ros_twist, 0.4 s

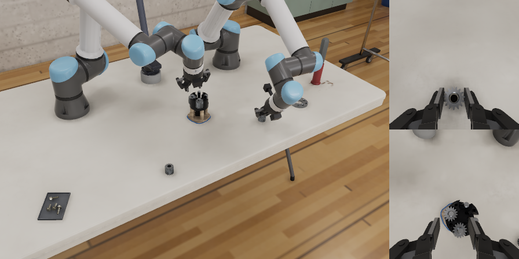R 402 -6 172, -42 27 -86, 27 95 17, 46. L 565 245 42, -62 16 -77, 26 97 0, 33. Camera 1531 -727 985, -66 43 -61, 54 84 1

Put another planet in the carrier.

right_twist: {linear: {x: 0.047, y: -0.028, z: 0.028}, angular: {x: 0.40, y: -0.69, z: 0.74}}
right_gripper: {position: 0.046}
left_twist: {linear: {x: 0.000, y: 0.000, z: -0.001}, angular: {x: 0.00, y: 0.00, z: 0.00}}
left_gripper: {position: 0.020}
